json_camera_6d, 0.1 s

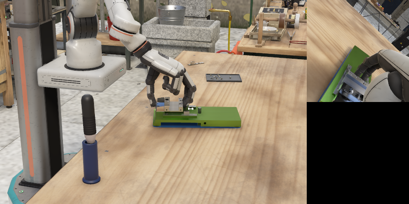R 54 -3 1726, 4 94 34, 100 -3 -5, 84, tips 22 12 176, 34 118 178, 9 118 178, -14 61 79, -31 59 72. Base. Camera 1415, 0 -94 -34
{"arm": {"position": [0.054, -0.003, 1.726], "rotation": [0.033, -0.339, 0.940, 0.999, -0.030, -0.045], "gripper": 0.084, "thumb": [0.022, 0.012, 0.176], "index": [0.034, 0.118, 0.178], "middle": [0.009, 0.118, 0.178], "ring": [-0.014, 0.061, 0.079], "little": [-0.031, 0.059, 0.072]}, "base": [0.000, 0.000, 0.000]}

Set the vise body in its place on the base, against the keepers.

{"arm": {"position": [0.054, -0.002, 1.726], "rotation": [0.033, -0.339, 0.940, 0.998, -0.031, -0.046], "gripper": 0.071, "thumb": [0.022, 0.018, 0.176], "index": [0.034, 0.116, 0.178], "middle": [0.009, 0.116, 0.178], "ring": [-0.014, 0.061, 0.079], "little": [-0.030, 0.059, 0.073]}, "base": [0.000, 0.000, 0.000]}
